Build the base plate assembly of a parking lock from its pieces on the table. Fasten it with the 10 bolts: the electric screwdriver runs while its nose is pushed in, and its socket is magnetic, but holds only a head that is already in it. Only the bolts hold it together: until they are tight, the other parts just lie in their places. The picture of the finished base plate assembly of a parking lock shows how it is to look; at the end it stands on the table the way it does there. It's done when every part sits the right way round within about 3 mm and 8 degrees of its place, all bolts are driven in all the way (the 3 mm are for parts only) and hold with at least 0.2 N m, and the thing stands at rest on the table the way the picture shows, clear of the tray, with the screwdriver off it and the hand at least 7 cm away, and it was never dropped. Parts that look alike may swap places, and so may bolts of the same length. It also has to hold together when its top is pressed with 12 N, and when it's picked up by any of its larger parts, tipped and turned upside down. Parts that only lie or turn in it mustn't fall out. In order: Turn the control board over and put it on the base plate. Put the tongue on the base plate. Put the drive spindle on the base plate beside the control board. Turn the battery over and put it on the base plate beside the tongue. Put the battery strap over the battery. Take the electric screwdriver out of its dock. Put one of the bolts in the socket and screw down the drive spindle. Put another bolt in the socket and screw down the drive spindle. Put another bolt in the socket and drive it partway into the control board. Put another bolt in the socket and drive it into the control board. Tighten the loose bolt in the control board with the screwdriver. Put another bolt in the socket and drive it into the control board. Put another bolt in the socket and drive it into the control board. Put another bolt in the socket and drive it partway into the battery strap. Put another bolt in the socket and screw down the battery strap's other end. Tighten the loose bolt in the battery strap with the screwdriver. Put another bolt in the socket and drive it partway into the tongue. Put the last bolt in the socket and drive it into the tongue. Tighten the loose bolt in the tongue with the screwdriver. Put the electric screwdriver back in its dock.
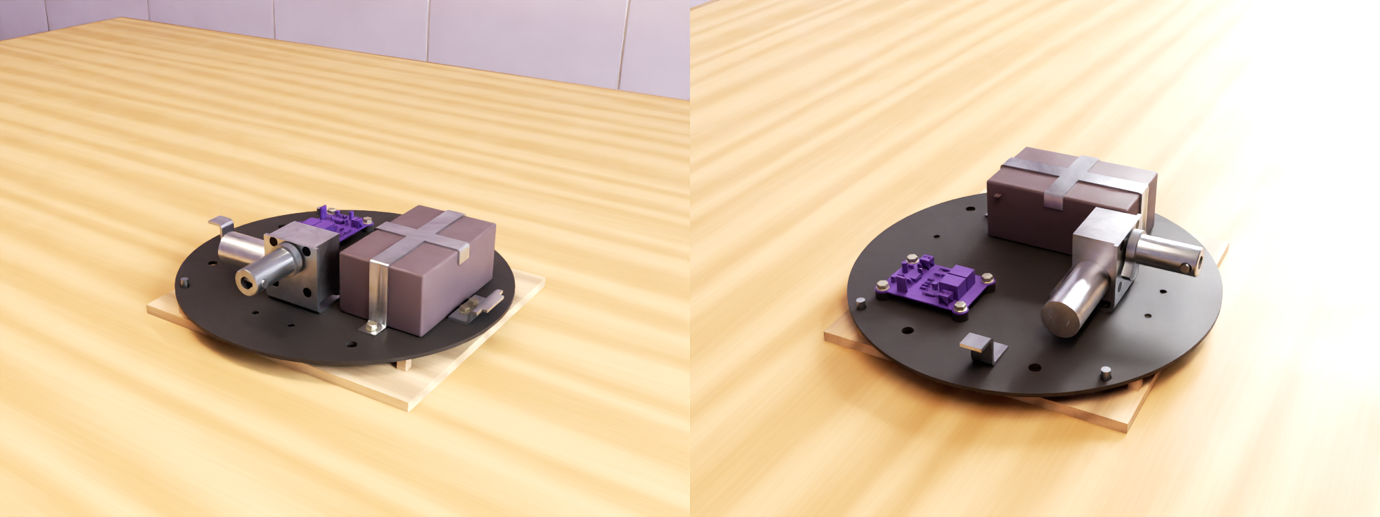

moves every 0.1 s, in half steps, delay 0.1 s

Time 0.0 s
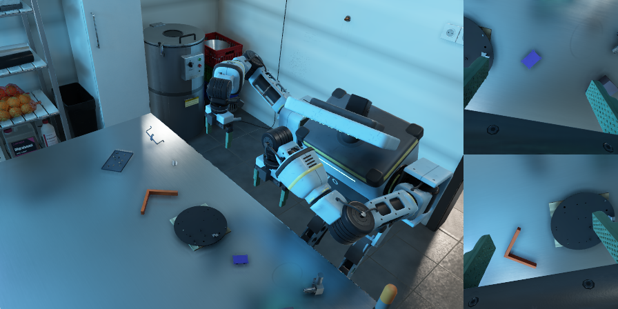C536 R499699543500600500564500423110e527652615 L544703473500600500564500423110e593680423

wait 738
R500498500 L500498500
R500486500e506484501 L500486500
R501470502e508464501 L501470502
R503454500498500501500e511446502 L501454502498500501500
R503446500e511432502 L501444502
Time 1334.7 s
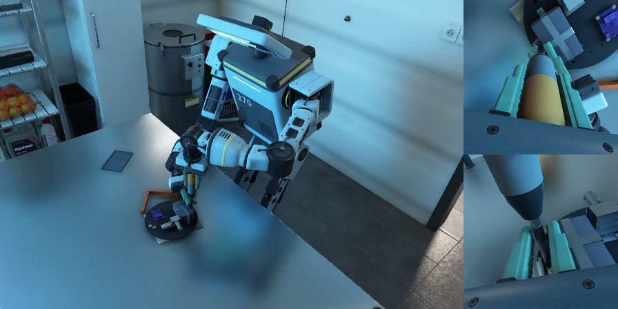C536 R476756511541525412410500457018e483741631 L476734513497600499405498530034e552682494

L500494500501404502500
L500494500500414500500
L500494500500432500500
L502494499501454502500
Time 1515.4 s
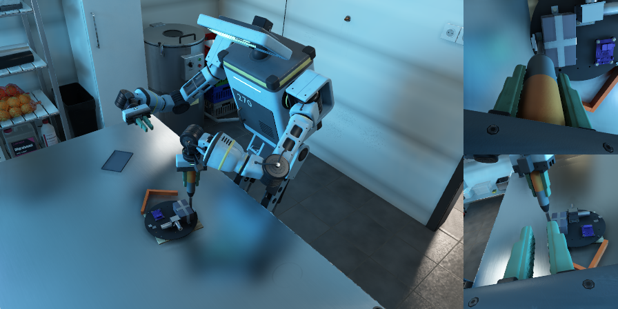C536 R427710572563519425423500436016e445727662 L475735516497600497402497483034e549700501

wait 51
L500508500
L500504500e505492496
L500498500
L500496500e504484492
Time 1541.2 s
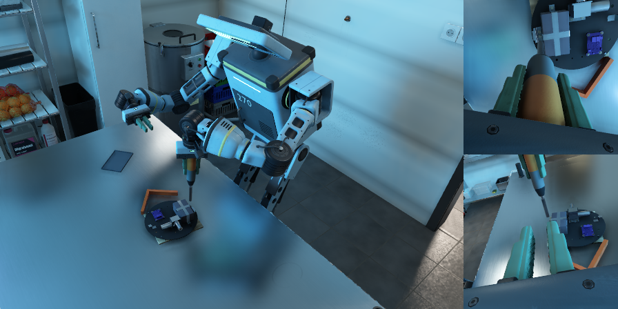C536 R427710571563519425423500436016e445727662 L475719516497600497402496483034e549682495

L503424500e501432494
L503424500e500432497
L502440499
L500458500
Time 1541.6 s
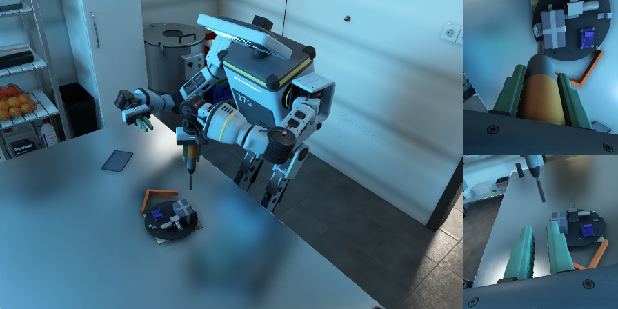C536 R427710571563519425423500436016e445727662 L476704516497600497402496483034e549668494

L500480503
hold
hold
L500498500
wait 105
B500504500
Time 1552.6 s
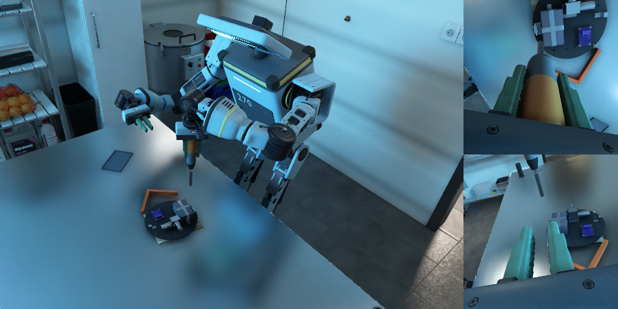C536 R427710571563519425423500436016e445727662 L476700516497600497402496483034e548665494

B500510500
B500517500
B500524500
B500529500
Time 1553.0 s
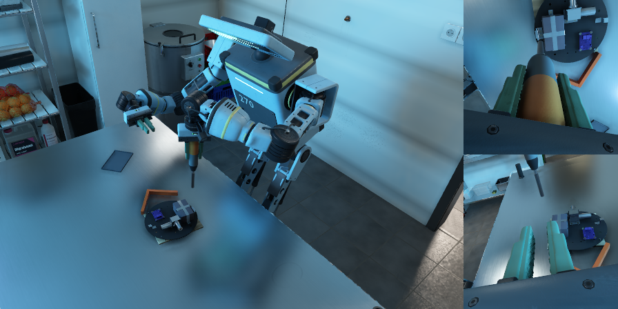C536 R430710568563519425423500436016e448727659 L479700513497600497402496483034e551665491

B500532499
B499533499
B499533500
B500531500
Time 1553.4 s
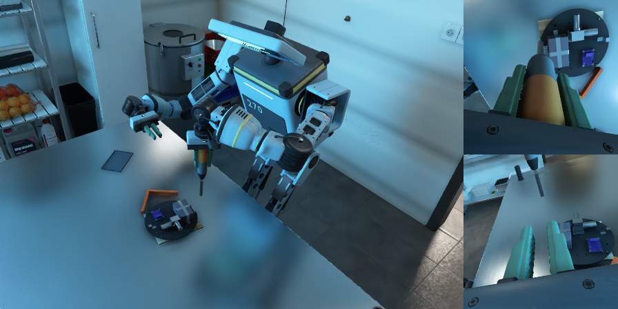C536 R439710557563519424423500436016e456727649 L488700502497600497402496483034e559665481

B500528500
B500523500
B500518500
B500511500
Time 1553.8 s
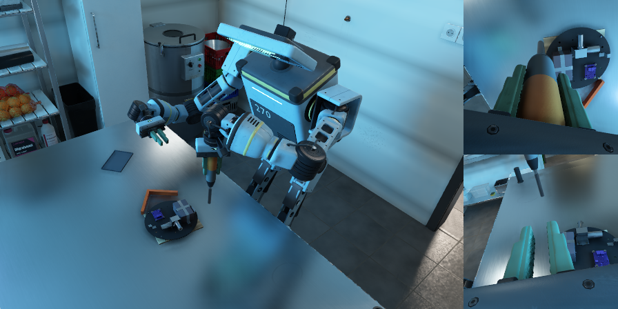C536 R447710548563519424423500436016e464727640 L496700493497600497402496483034e567665471

hold
hold
hold
hold
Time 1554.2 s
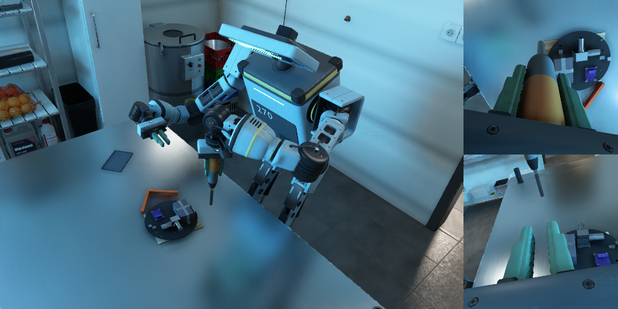C536 R448710547563519424423500436016e466727638 L497700492497600497402496483034e569665469

hold
hold
hold
hold
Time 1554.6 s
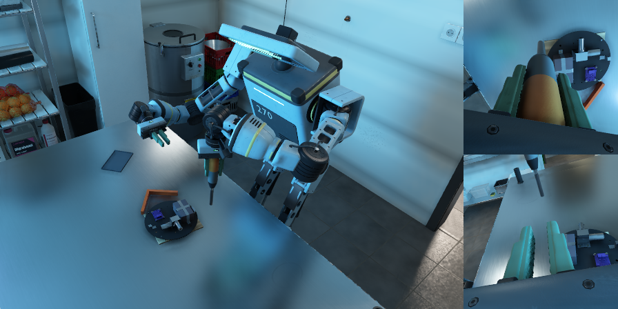C536 R448710547563519424423500436016e466727638 L497700492497600497402496483034e569665469

hold
hold
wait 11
L510498493500490500500e514492495
L522500483500476500500e529482488
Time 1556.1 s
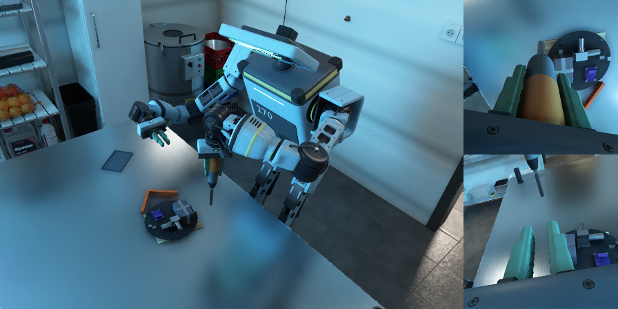C536 R448710547563519424423500436016e466727638 L497700492497600497402496482034e569665469

L545500466501456502500
L567502452504436502500e574498472
L579500445504424502500
L581502444504420502500
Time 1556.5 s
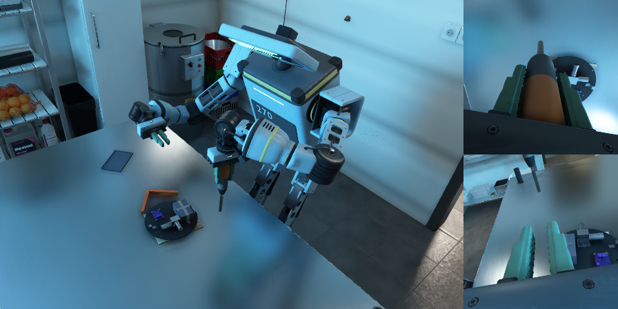C536 R448710547563519424423500436016e466727638 L506701485497600497412496453034e580663465

L581504444503418500500
L581502444503418500500
L582500443503418500500e590500493
L582498443504418502500
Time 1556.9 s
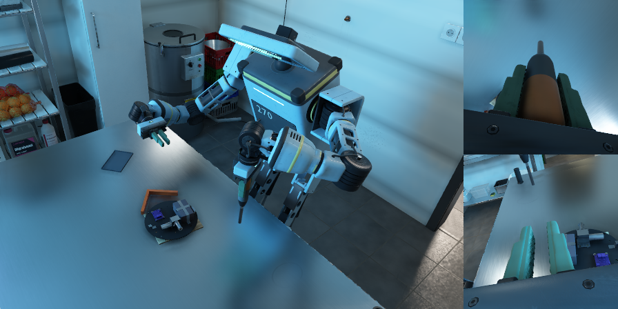C536 R448710547563519424423500436016e466727638 L525702471497600498462497407034e599665461

L581498444504418502500
L581500444503418500500
L581504444503418500500
L579502443503418500500e575498516
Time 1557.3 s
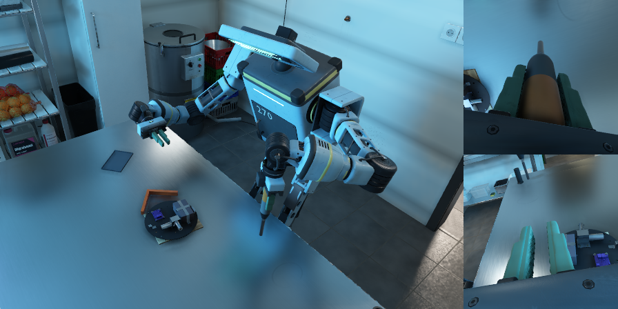C536 R448710547563519424423500436016e466727638 L543702458497600498523499403034e618665461

L582500443503418500500
L581500444503418500500
L581506444503418500500
L581502441502418499500
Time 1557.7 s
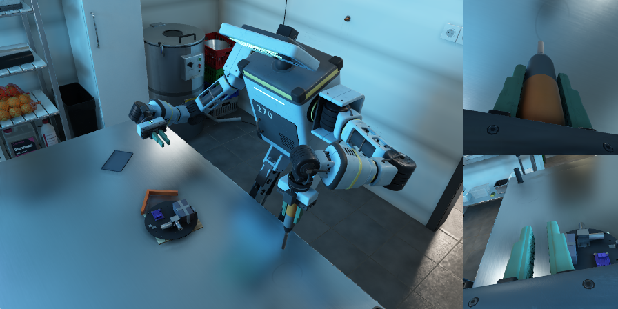C536 R448710547563519424423500436016e466726638 L561703446498600499576501435034e633666465

L581502441502420499500
L584502442501420502500
L584502442501418502500
L584500439502418499500
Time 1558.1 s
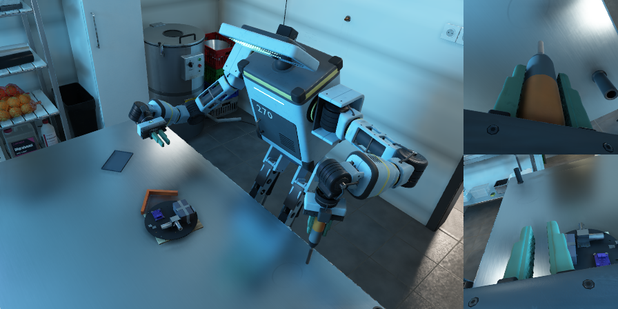C536 R448710547563519424423500436016e466726638 L576704434498600499599502483034e644666470

L583502440502418499500
L584504442500418500500
L585504443500418500500
L582502446503420500500
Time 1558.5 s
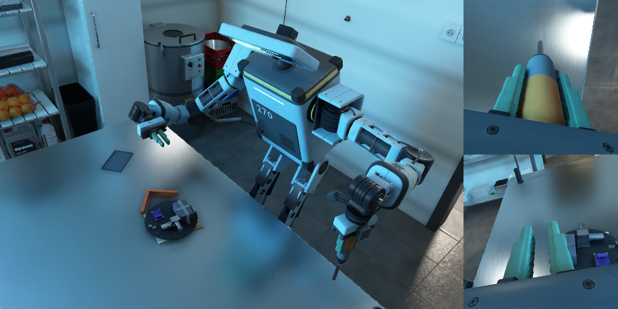C536 R448710547563519424423500436016e466726638 L595705421498600499590502545034e651666473

L579500445502420499500
L578498444502418499500
L575498443500420500500
L573498445499424498500
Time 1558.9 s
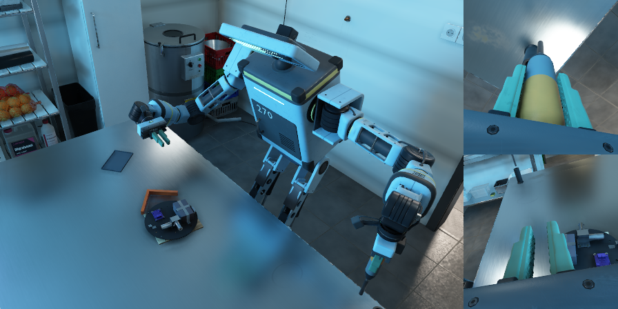C536 R448710547563519424423500436016e466726638 L614706407498600501540500592034e651666474

L560498457499440498500
L540498473500460500500
L518498487500480500500
L504498495
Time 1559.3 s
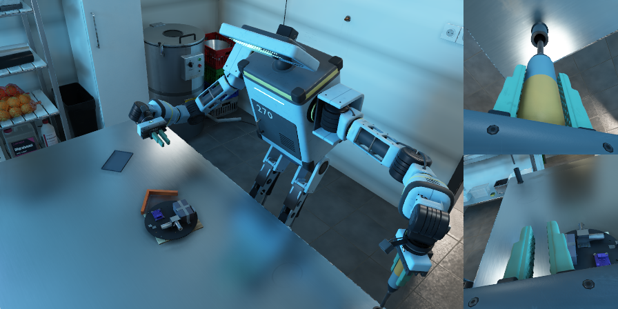C536 R448710547563519424423500436016e466726638 L626706399498600500501500600034e648666472

hold
hold
hold
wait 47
L498502501
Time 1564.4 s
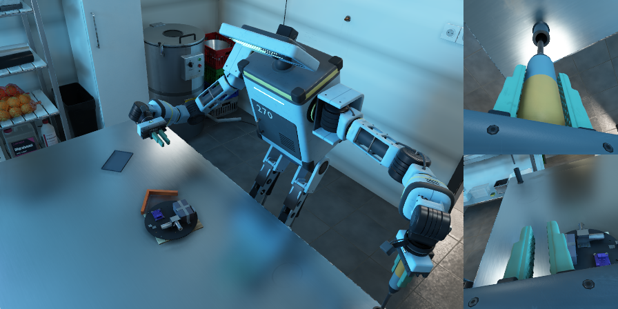C536 R448710547563519424423500436016e466726638 L626706399499600500501500600034e647666471

L497506502
L498518504
L500530503
L498542501
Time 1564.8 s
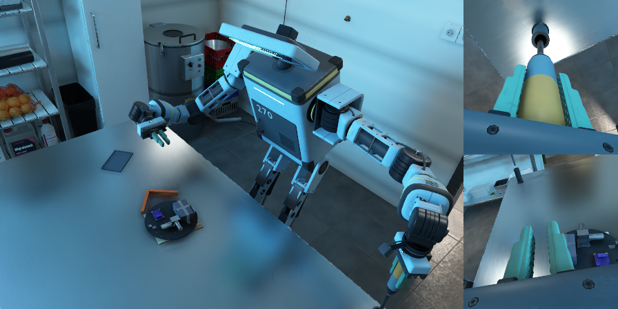C536 R448710547563519424423500436016e466726638 L625709399499600500500500600034e648667472

L497548502
L498554504
L501556504
L501550502
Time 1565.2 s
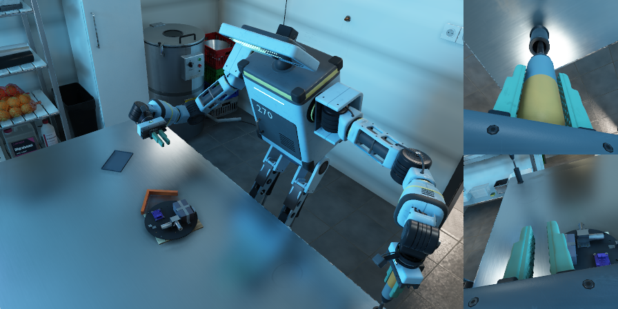C536 R448710547563519424423500436016e466726638 L625721399499600500501500600034e650668473

L500542500
L498534501
L500528503
L498522501
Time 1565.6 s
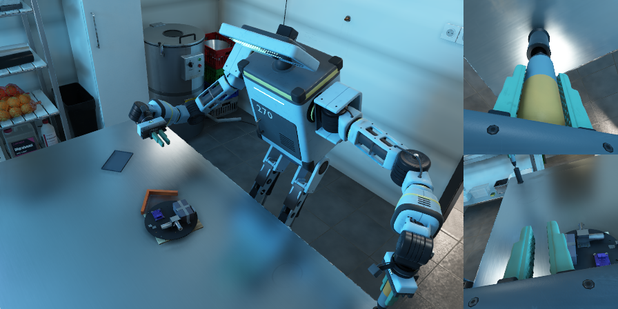C536 R448710547563519424423500436016e466726638 L625730400499600500501500600034e650670473

L500520500
L500514500
L500508500
L500502500
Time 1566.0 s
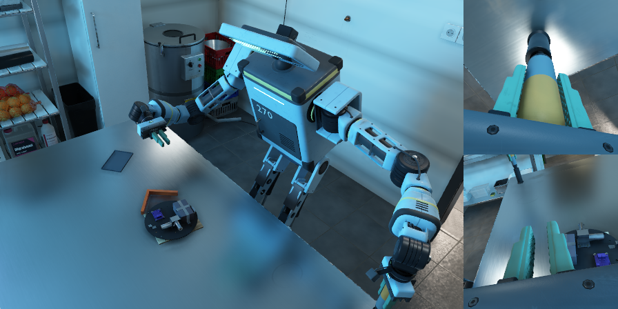C536 R448710547563519424423500436016e466726638 L625734400498600500501500600034e649671473

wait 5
L500498500
L500502500
L500504500
L500506500
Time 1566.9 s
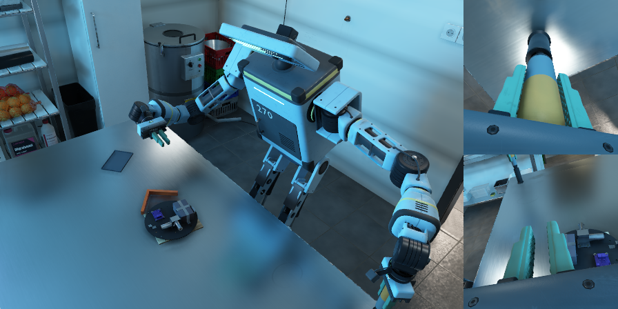C536 R448710547563519424423500436016e466726638 L625735399499600500501500600034e649671472

L498508501
L498508501
L500496500500500500500
L498496501
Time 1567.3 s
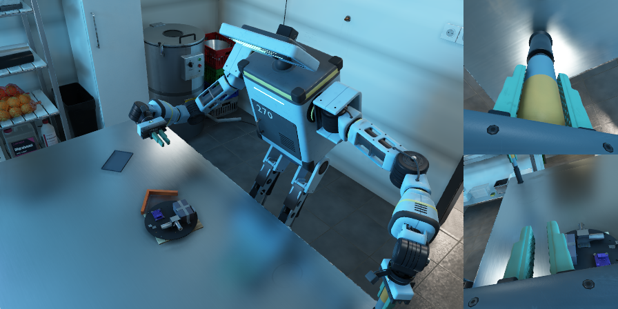C536 R448710547563519424423500436016e466726638 L625737399499600499500501600034e649671472

hold
hold
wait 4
L500500503503500500522
hold
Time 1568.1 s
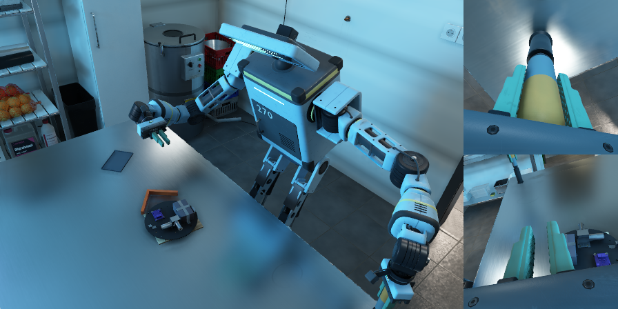C536 R448710547563519424423500436016e466726638 L625737399499600499500501600034e649671472

hold
hold
L500500500
L500490500
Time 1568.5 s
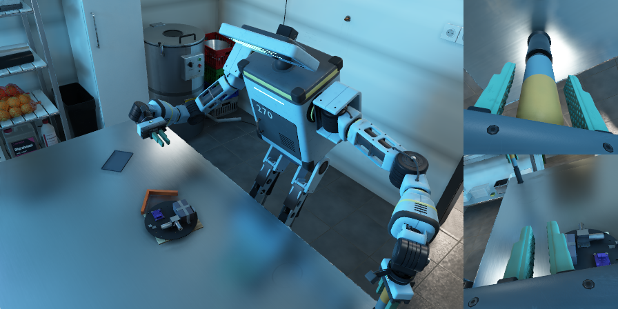C536 R448710547563519424423500436016e466726638 L625737399499600501500499600056e649671472

L501478502
L501456502
L501434502
L501420502
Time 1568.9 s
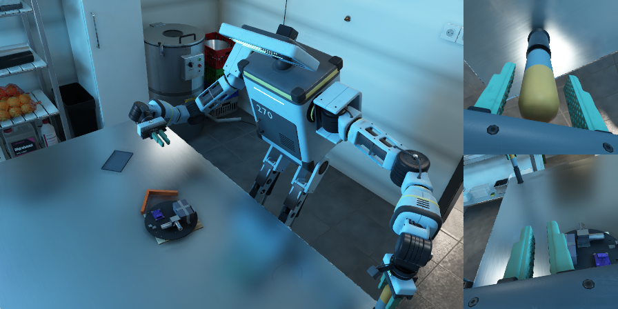C536 R448710547563519424423500436016e466726638 L625731400499600501500499600056e650670473

L500414500
L504414502
L508418507
L519426516
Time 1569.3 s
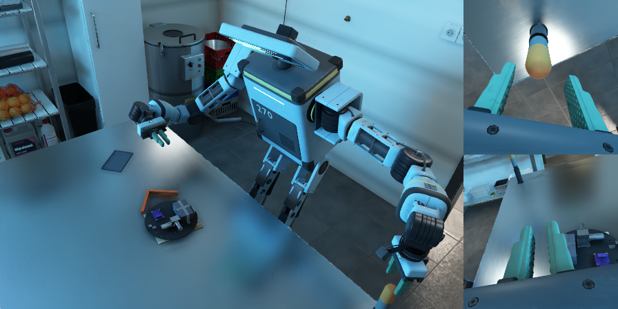C536 R448710547563519424423500436016e466726638 L626711400499600500500500600056e650668473

L530436527
L542446536
L547452539
L540462533
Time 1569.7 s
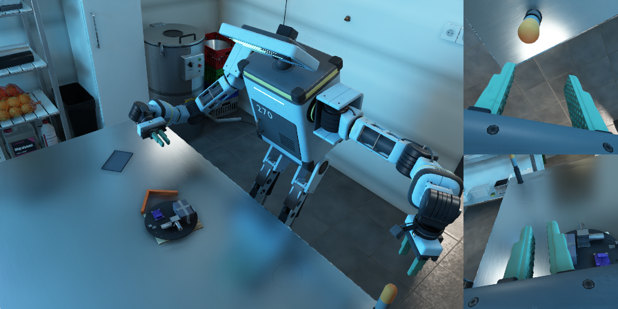C536 R448710547563519424423500436016e466726638 L632699405499600500500500600056e655665476

L525474524500500500500
L511488512
hold
L500500500
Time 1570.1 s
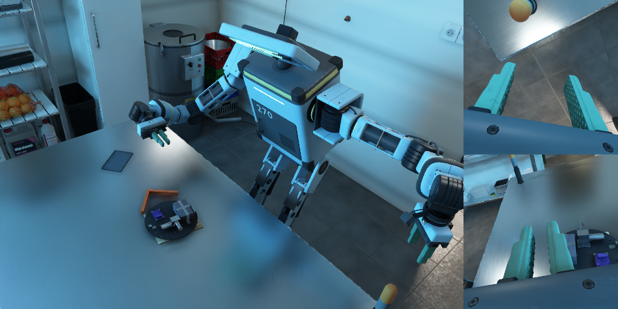C536 R448710547563519424423500436016e466726638 L638693411499600500500500600056e660664480

hold
hold
hold
hold
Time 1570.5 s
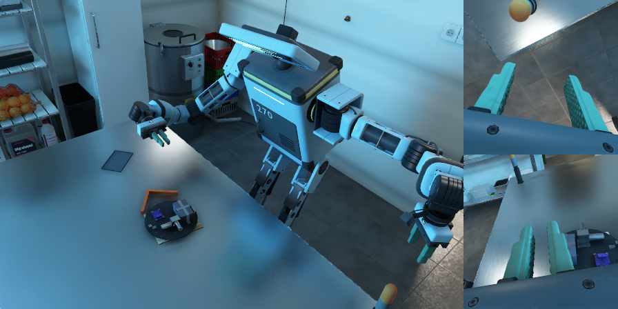C536 R448710547563519424423500436016e466726638 L638693411499600500500500600056e660664480

hold
hold
hold
hold
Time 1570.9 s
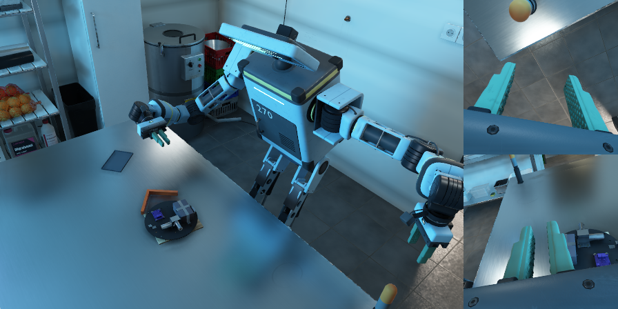C536 R448710547563519424423500436016e466726638 L638693411499600500500500600056e660664480

done
